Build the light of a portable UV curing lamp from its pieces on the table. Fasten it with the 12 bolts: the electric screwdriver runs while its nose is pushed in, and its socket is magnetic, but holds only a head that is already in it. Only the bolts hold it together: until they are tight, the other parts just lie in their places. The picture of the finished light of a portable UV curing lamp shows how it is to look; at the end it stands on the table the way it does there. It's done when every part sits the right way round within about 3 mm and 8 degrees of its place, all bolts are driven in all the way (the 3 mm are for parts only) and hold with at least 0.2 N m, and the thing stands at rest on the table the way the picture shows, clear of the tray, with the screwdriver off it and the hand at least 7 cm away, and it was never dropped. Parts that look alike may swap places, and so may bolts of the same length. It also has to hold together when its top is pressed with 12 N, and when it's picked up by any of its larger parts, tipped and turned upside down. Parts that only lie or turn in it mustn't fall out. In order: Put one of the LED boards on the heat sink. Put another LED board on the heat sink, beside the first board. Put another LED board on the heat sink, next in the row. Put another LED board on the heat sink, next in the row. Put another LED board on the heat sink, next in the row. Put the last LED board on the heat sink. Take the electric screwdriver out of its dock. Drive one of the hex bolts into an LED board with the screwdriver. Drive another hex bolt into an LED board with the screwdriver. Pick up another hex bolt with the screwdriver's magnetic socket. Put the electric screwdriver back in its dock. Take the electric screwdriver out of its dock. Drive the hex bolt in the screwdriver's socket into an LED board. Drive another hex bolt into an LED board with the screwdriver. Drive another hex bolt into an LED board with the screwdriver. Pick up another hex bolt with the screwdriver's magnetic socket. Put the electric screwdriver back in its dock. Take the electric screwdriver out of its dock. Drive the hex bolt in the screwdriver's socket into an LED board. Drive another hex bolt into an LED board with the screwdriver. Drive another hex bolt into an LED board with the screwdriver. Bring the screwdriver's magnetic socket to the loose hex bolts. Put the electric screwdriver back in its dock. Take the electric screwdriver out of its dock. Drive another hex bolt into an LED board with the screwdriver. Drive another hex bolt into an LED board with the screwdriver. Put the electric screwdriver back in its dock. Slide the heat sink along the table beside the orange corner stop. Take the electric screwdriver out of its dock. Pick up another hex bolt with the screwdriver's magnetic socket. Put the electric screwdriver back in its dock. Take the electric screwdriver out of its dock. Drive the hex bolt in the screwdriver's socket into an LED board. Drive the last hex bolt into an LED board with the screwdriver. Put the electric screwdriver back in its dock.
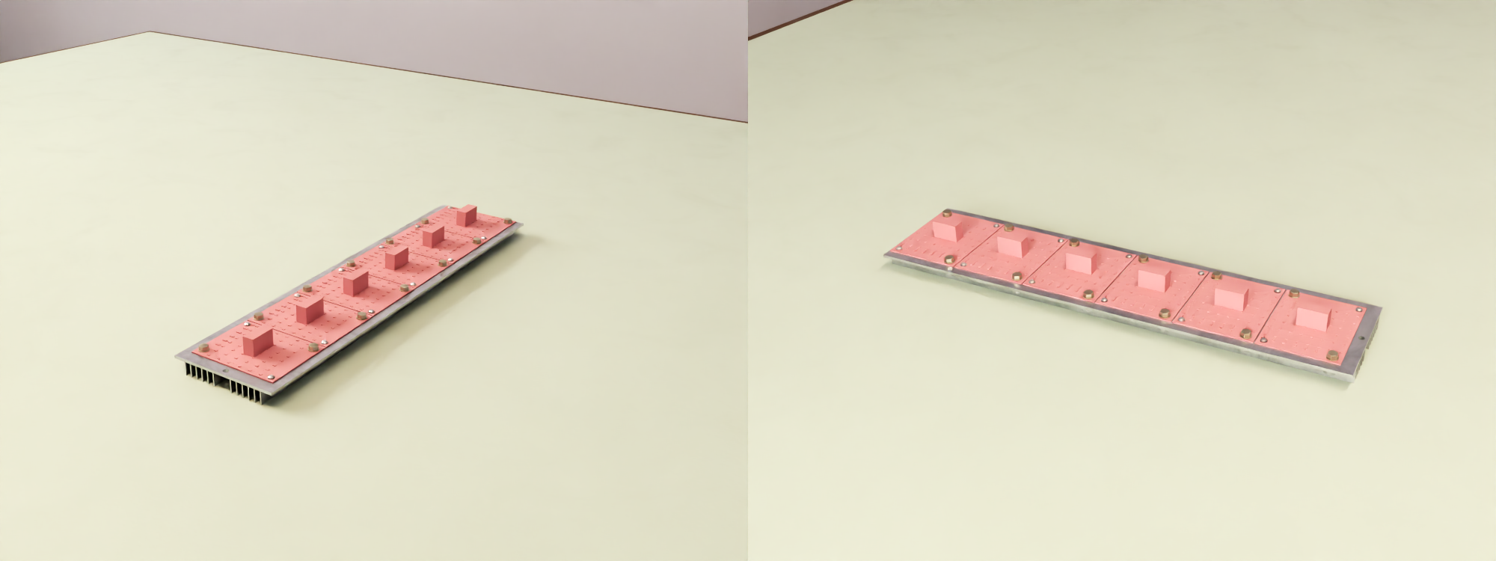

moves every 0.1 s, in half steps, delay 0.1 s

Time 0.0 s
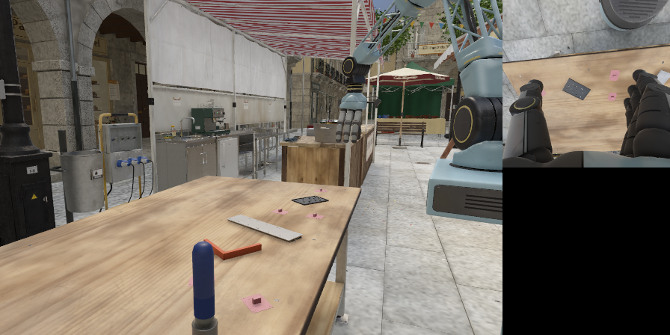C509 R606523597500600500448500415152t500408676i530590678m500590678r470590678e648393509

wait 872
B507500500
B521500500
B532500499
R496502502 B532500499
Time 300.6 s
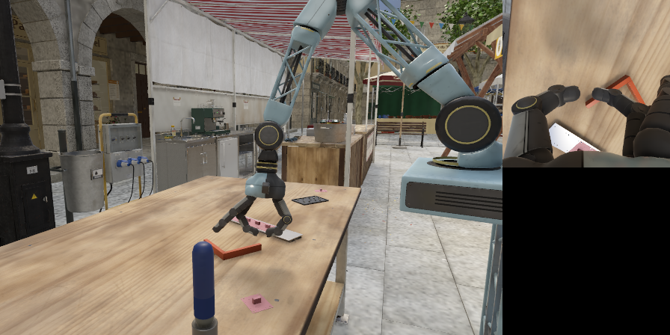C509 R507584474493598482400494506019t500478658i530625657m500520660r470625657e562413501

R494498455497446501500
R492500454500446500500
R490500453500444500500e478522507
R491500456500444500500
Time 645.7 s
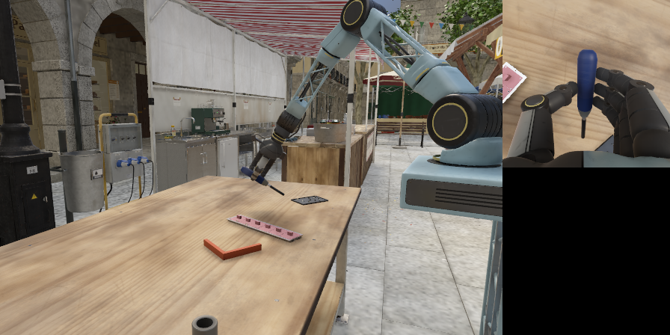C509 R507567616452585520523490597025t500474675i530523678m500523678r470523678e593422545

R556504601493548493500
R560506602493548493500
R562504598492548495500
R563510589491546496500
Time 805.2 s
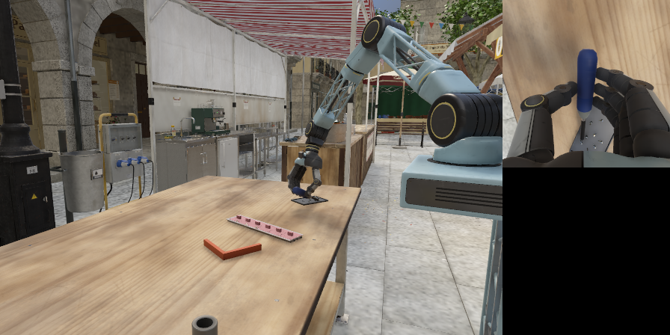C509 R556583603475592469423500563025t500474675i530523678m500522678r470522678e618433563

R493498507
R495498504
R496496499
R487494501500506500500
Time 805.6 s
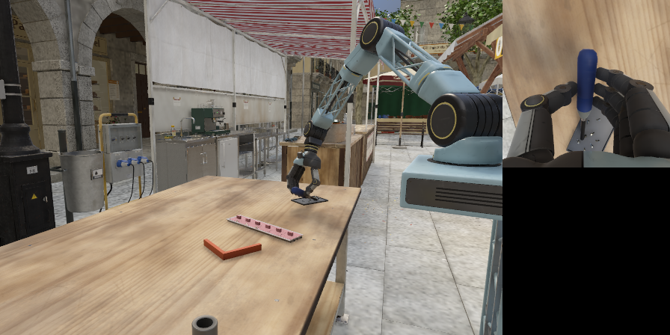C509 R555584605475592469422500563025t500474675i530523678m500522678r470522678e617434563

R471490505500516500500
R453490517500530500500
R438492536500544500500
R442494541502544501500
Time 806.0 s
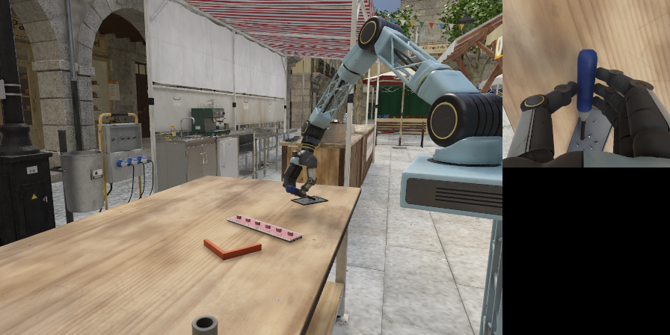C509 R549582606471592472431500572025t500474675i530523678m500522678r470522678e615433563

R460496529503532499500
R481496511503518499500
R492496504502508501500
hold
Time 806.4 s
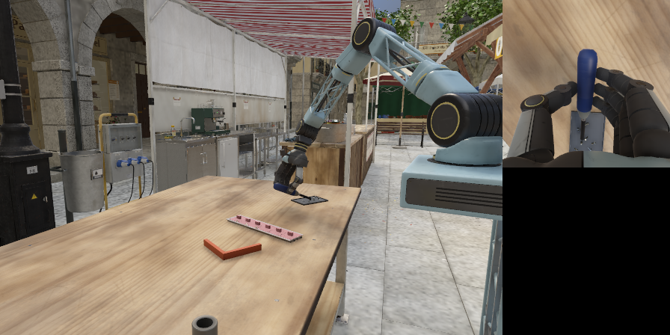C509 R540582613466592481450500587025t500474675i530523678m500522678r470522678e610434562

hold
hold
hold
hold
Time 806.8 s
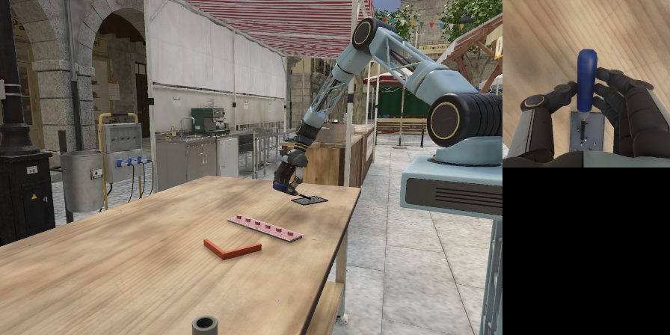C509 R539582613465592481451499587025t500474675i530523678m500522678r470522678e610434562

hold
hold
hold
hold
hold
hold
hold
hold
hold
Rm500489497
hold
hold
Rm500488496
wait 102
Rm500487496
hold
hold
hold
hold
hold
hold
hold
hold
hold
hold
hold
hold
hold
hold
hold
R502498501
R503498502500502500500
R506498506
R508500510500504500500
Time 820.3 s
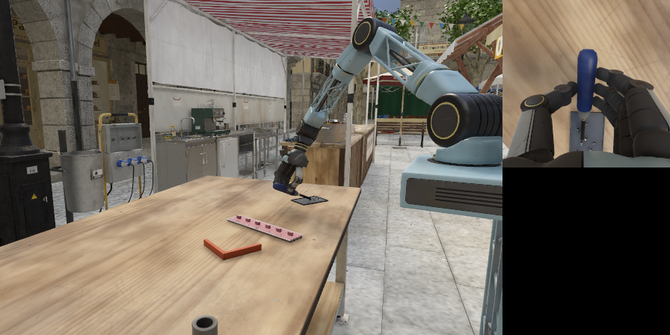C509 R540582613465592481451499587025t500474675i530523678m500522678r470522678e610434562

R511506512500506500500
R512510508
R509508504
R508504503
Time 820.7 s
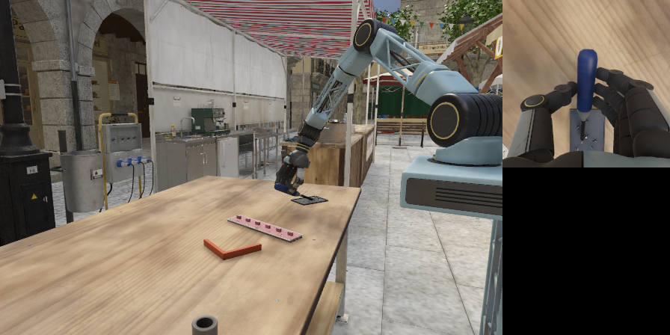C509 R542583615464592482454499589025t500474675i530523678m500522678r470522678e611435563

R507500504
R508498505
R509498504
R511498505
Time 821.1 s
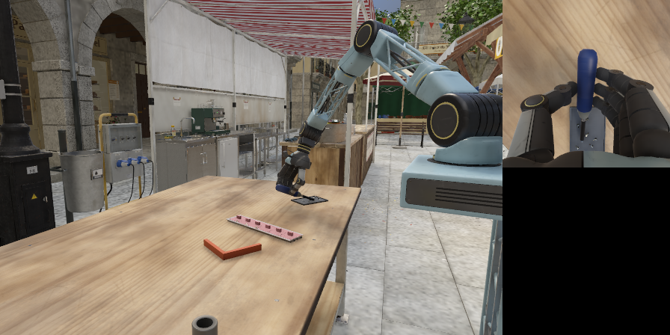C509 R543584616465592482454499589025t500474675i530523678m500522678r470522678e612436564

R513498506
R514498507
R516498508
R515496510
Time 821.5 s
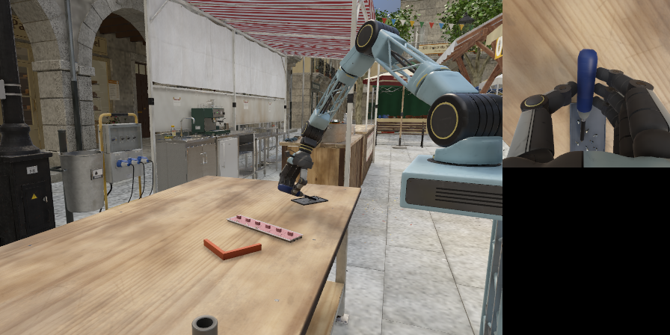C509 R546584617465592482454499589025t500474675i530523678m500522678r470522678e614436564

R514498507
R514498507
R516500505
R513498506
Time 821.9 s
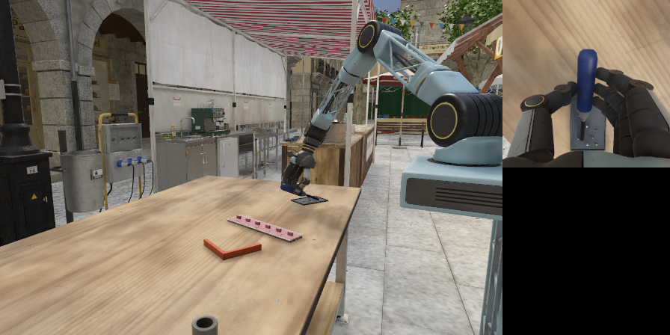C509 R549584619464592482454499589025t500474675i530523678m500522678r470522678e616436565

R513498506
R512498508
R513500506
R511500505
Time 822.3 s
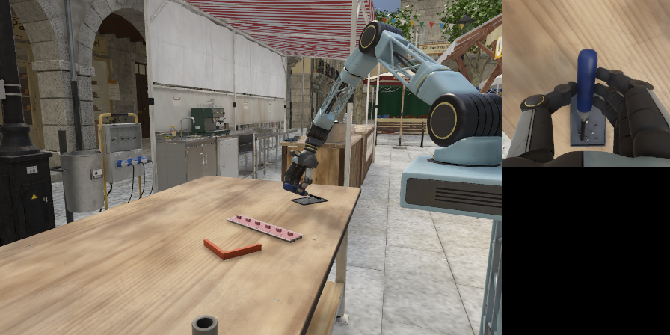C509 R552584621464592482454499589025t500474675i530523678m500522678r470522678e617436565

R509500504
R507500504
R505500503
R508502503
